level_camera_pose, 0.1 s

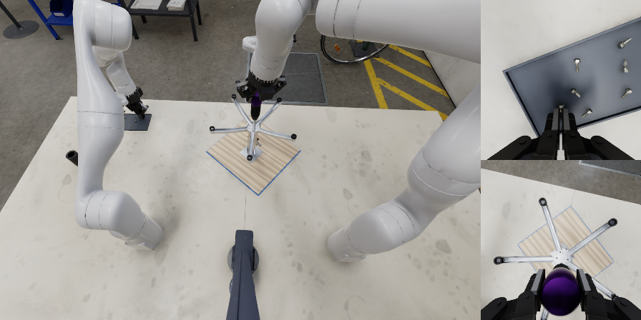R 49 472 498, -8 94 34, 98 2 19, 37. L -457 782 705, 0 100 0, -93 0 36, 2. Camera 1570, 0 86 51, 100 0 0
R512618374492594534598502519037 L386695426500600500407500536002

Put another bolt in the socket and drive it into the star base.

R512620374492594534598502519027 L386696426500600500407500536000
